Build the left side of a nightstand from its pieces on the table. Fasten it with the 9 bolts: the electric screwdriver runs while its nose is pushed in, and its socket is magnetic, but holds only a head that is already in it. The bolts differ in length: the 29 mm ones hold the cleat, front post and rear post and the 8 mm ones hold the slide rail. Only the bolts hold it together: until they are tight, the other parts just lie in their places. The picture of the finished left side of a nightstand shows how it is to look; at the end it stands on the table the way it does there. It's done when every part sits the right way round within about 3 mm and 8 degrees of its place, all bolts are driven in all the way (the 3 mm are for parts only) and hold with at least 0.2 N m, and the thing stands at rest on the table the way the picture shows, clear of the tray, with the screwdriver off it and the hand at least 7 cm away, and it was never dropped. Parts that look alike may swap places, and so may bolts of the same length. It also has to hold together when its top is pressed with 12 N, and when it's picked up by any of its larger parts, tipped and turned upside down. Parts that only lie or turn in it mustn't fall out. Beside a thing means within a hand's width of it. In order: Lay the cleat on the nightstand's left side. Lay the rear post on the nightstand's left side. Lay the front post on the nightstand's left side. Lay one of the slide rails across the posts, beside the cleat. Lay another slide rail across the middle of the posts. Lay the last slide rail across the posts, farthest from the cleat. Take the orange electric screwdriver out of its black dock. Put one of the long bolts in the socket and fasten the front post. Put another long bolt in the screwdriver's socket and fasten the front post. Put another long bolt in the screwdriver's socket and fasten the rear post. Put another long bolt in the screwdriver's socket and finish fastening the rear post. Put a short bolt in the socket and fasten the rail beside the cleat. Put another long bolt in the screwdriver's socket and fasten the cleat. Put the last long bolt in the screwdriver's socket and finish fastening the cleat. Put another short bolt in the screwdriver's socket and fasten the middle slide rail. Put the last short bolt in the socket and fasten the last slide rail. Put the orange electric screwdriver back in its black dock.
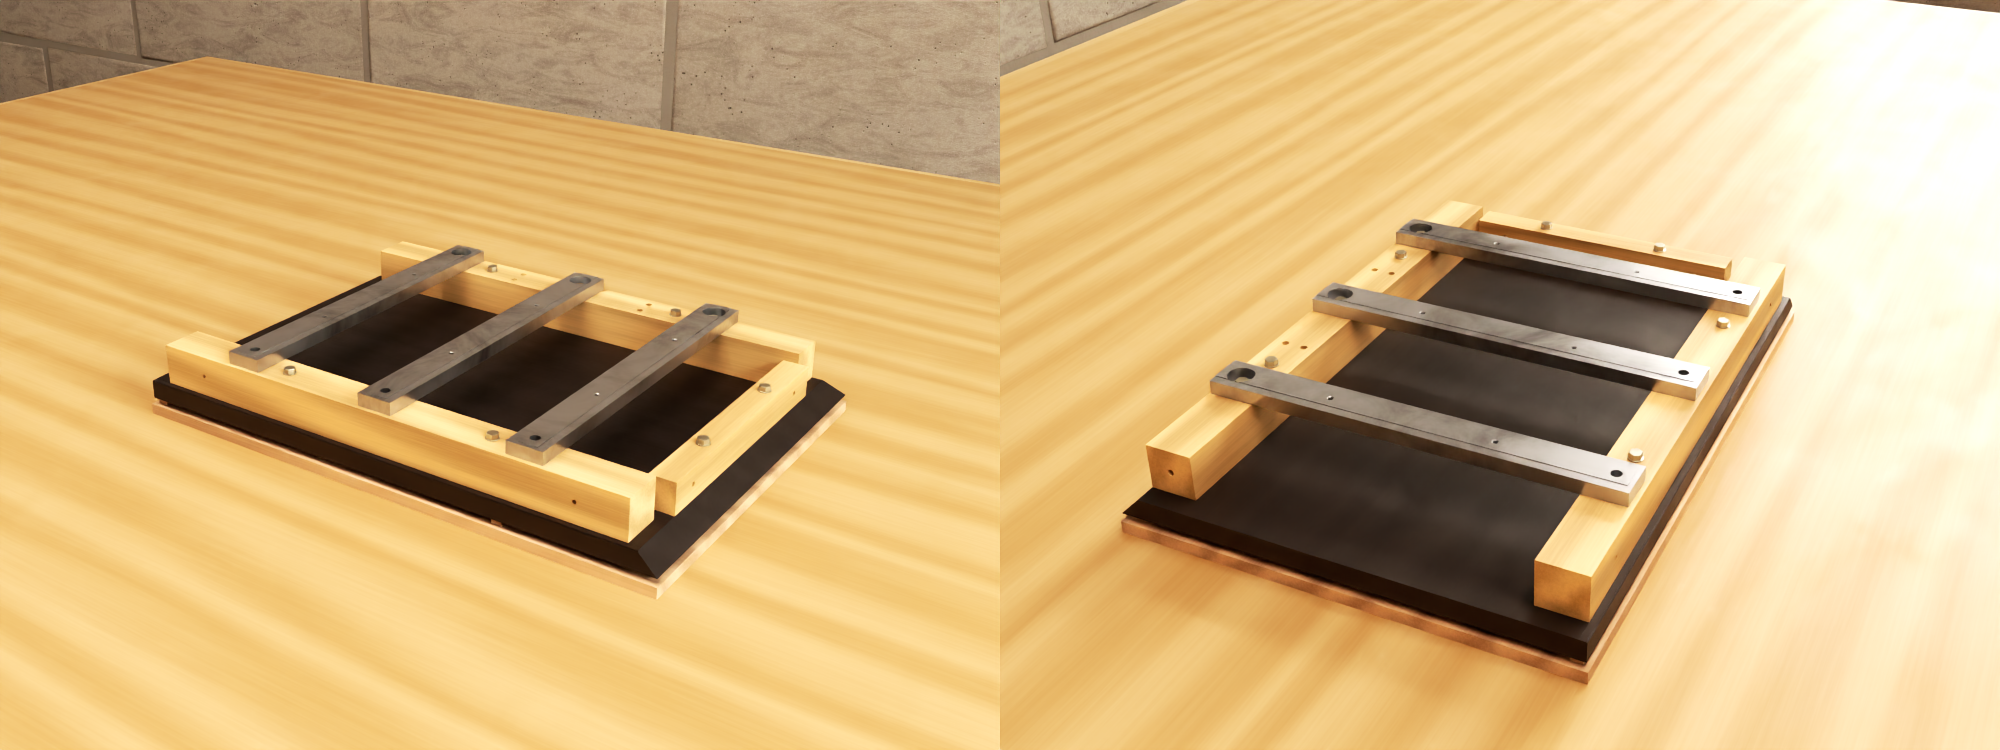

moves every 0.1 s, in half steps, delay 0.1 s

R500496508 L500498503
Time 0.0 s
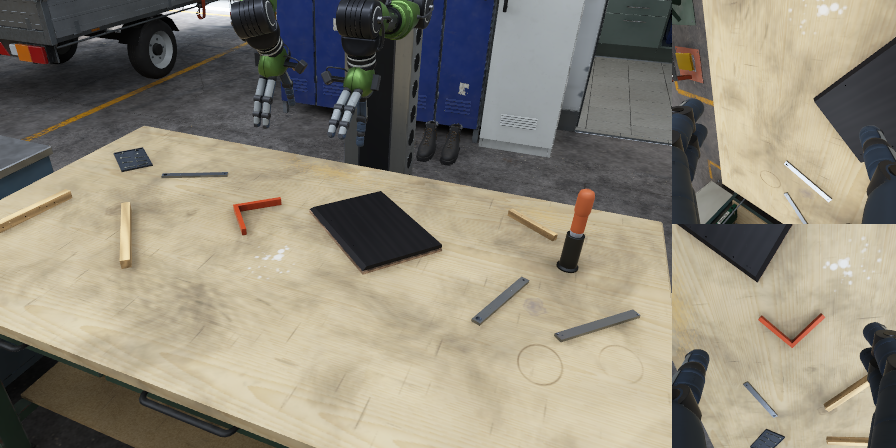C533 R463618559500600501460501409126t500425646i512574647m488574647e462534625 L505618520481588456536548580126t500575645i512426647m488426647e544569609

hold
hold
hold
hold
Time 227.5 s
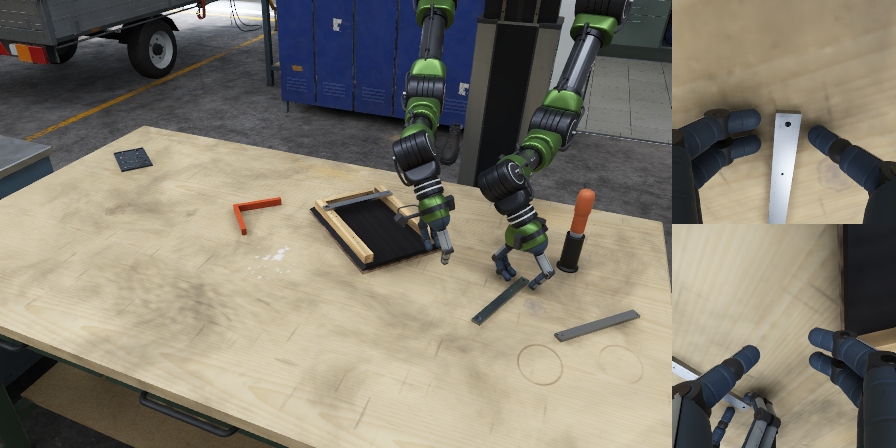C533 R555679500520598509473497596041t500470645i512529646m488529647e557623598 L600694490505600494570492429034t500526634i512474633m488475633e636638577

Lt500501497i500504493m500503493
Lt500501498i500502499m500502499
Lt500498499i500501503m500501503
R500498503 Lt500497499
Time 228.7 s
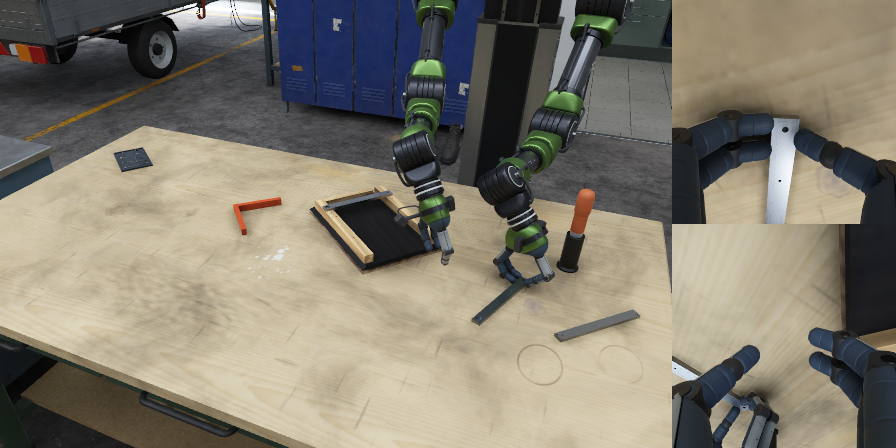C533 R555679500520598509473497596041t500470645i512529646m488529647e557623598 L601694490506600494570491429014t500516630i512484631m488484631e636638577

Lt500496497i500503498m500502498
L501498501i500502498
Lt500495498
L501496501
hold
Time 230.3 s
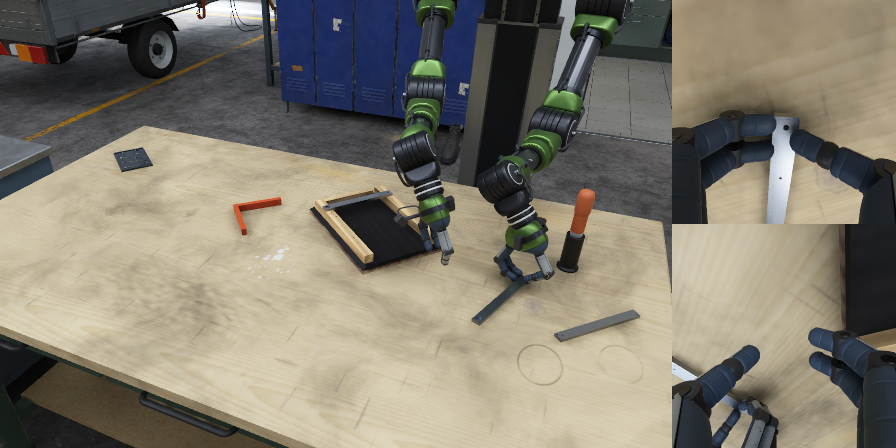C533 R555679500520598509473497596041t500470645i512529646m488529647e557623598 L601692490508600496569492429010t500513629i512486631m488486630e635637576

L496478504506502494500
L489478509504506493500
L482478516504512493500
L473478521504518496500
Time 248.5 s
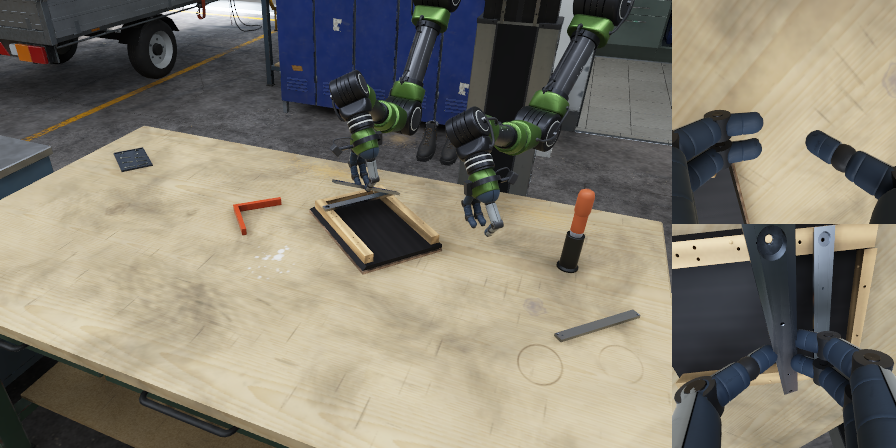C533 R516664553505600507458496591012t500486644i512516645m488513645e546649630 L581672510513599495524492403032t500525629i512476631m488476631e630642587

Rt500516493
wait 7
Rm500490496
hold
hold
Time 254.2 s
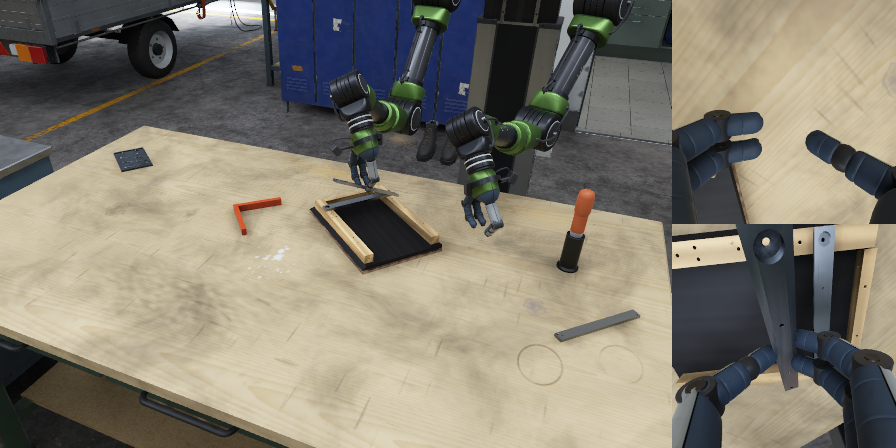C533 R516665553506600507458496591012t500486644i512516645m488513645e546649630 L581672510513599495524492403032t500525629i512476631m488476631e630642587

R504512490510502490500
R507518487514502489500
R507522484517502486500
R508524483520504483500
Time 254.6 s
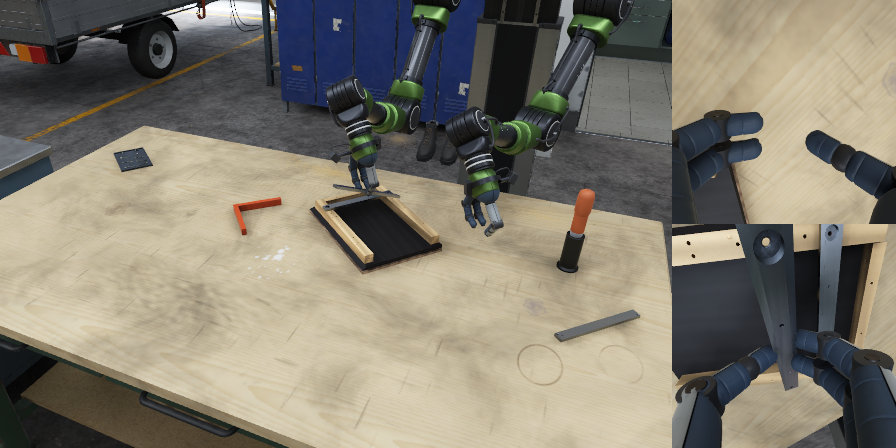C533 R517668551512598514458492591012t500486644i512516645m488513645e544646627 L581672510513599495524492403032t500525629i512476631m488476631e630642587

R507524482520504483500
R507526482521504482500
R507526482520504483500
R507526482520504483500
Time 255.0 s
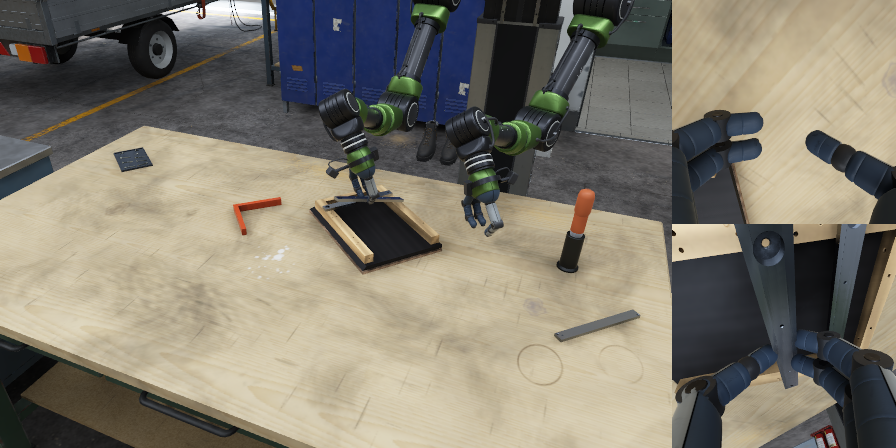C533 R518672548522594525459485590012t500486644i512516645m488513645e541641621 L581672510513599495524492403032t500525629i512476631m488476631e630642587

R508526483520504483500
R508524483520504483500
R507524484518504484500
R507520487514504486500
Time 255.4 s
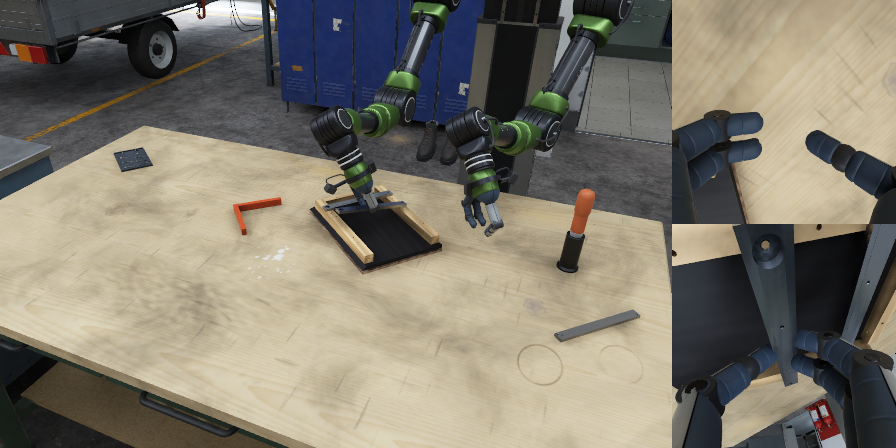C533 R519677545531588535459479589011t500486644i512516645m488513645e538635616 L581672510513599495524492403032t500525629i512476631m488476631e630642587

R506514491511502489500
R504508496t500516493i500479490m500492496
R503502497i500478490m500495498
hold
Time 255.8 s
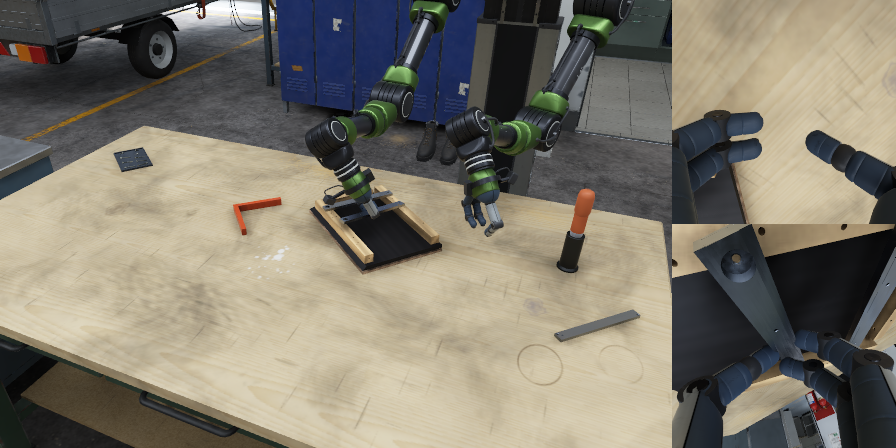C533 R520679544536585539459476588004t500488643i512516645m488501640e537631613 L581672510513599495524492403032t500525629i512476631m488476631e630642588

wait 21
Ri500477490
hold
hold
Rt500515494
hold
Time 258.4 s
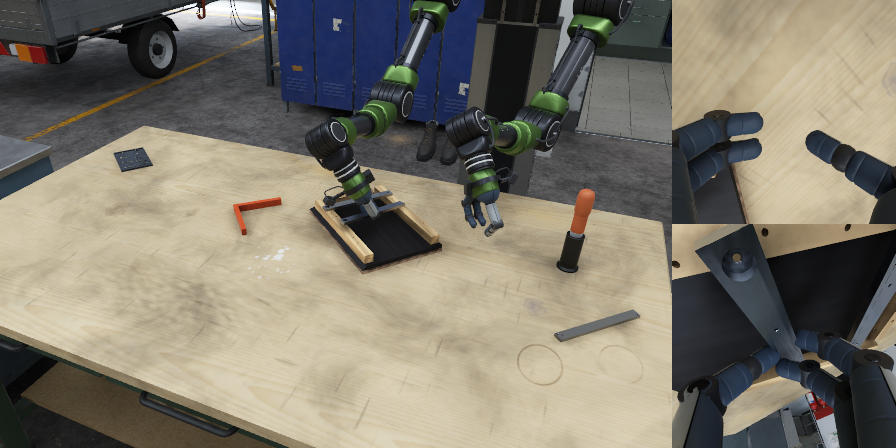C533 R520679544536585539459477588003t500488643i512516646m488499640e537631612 L581672510513599495524492403032t500525629i512476631m488476631e630642587

hold
Rt500516493m500499500
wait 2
Rt500515493
Rt500514494m500500501
Ri500477490m500501501
hold
Rt500513494i500478490m500501500
Rt500513495i500478491
Rt500512495i500479491m500501500
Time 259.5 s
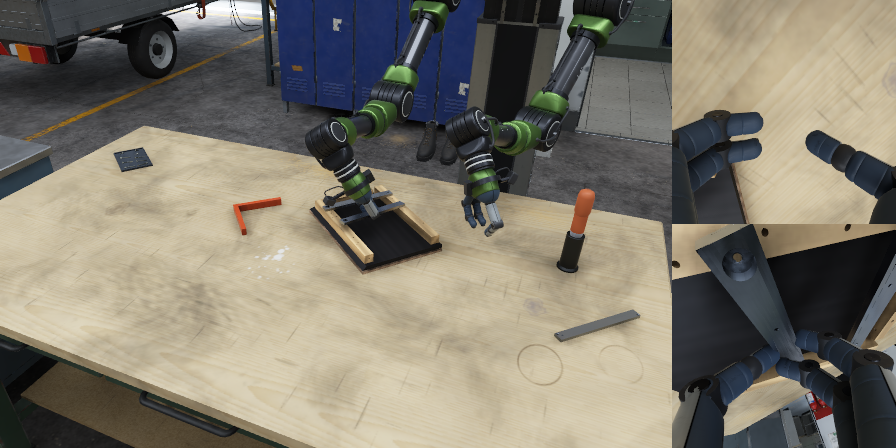C533 R520679544536585539459477588004t500488644i512516646m488500641e537631612 L581672510513599495524492403032t500525629i512476631m488476631e630642587

hold
hold
hold
hold
hold
hold
hold
hold
hold
hold
hold
hold
hold
hold
hold
hold
hold
hold
hold
hold
hold
hold
hold
hold
hold
hold
hold
hold
hold
hold
hold
Rt500513494
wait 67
R501496501501500499500
R501496501504500499500
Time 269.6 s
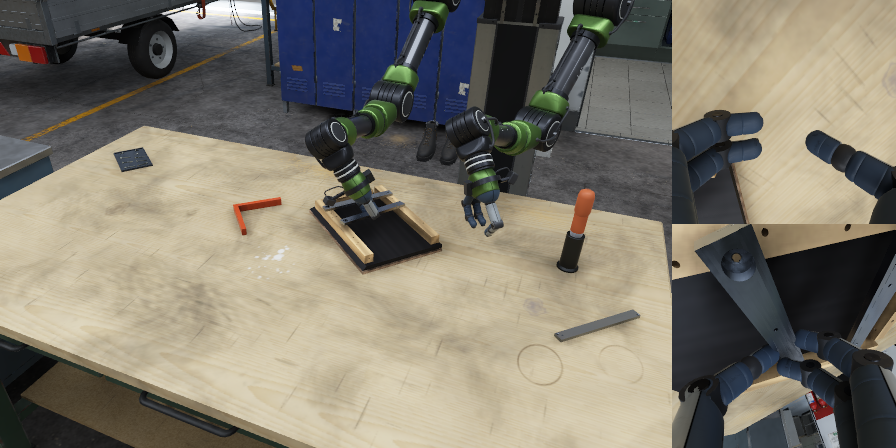C533 R520679544536585539459477588004t500487644i512516646m488501641e536631612 L581672510513599495524492403032t500525629i512476631m488476631e630642587

R501498501506500497500
R501498501507500496500
R501498501508502494500
R501496501508502494500
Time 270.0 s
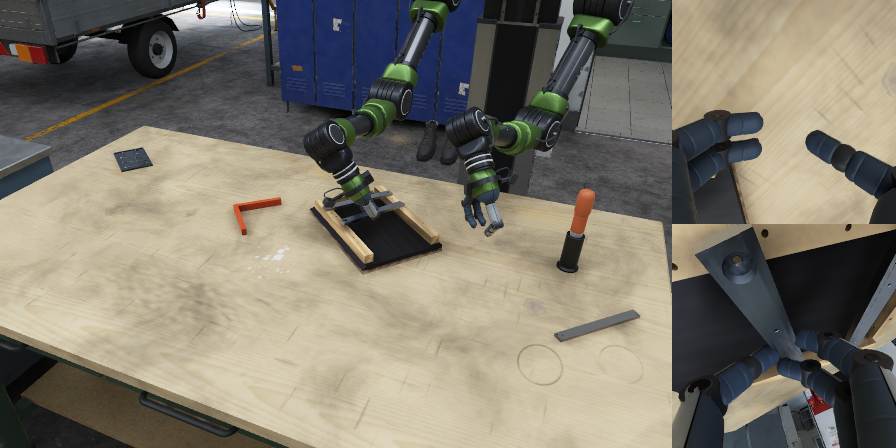C533 R519679544538582542459474587004t500487644i512516646m488501641e535629611 L581672510513599495524492403032t500525629i512476631m488476631e630642587

R501498501507506496500
R501496499504508496500
R501498501503512497500
R501498501501514499500
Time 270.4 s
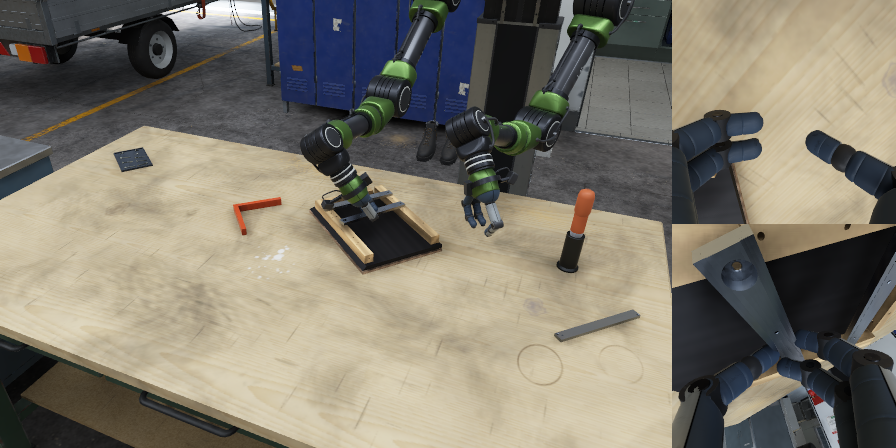C533 R519679544542580544461472588004t500487644i512516646m488501641e534627609 L581672510513599495524492403032t500525629i512476631m488476631e630642588

R501500501500516500500
R501500501500516500500
R501498501499516501500
R501498501499516501500
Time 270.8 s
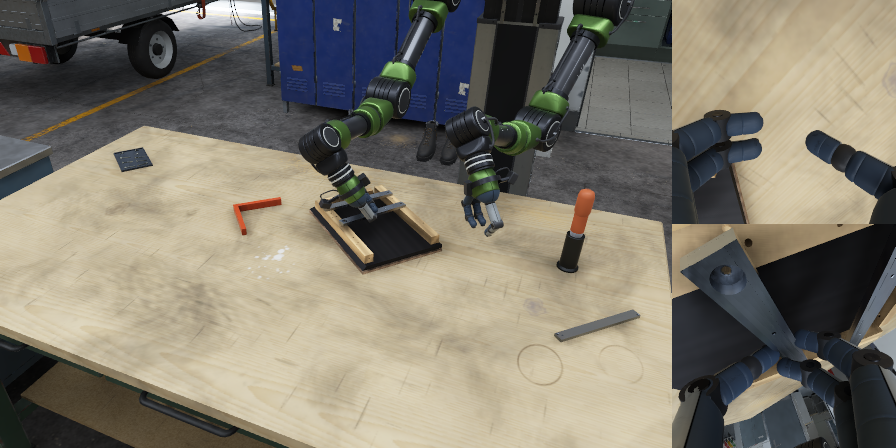C533 R519679544546579540469472591004t500487644i512516646m488501641e534629611 L581672510513599495524492403032t500525629i512476631m488476631e630642588

R501498501500514500500
R501498501500510500500
hold
R503498500500504500500
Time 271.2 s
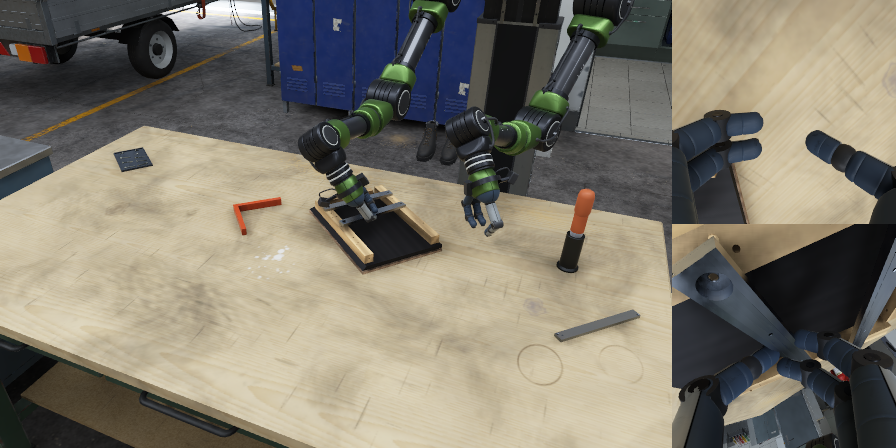C533 R519680544548580537475472593004t500487644i512516646m488501641e534631613 L581672510513599495524492403032t500525629i512476631m488476631e630642587

hold
hold
hold
hold
hold
Rt500514494
hold
hold
hold
Rt500513494
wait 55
Rt500514494
hold
hold
hold
Rt500512495i500482493m500501501
Rt500510496i500483494m500503501
R501498501t500508497i500485495m500504502
R501500501t500507498m500504502
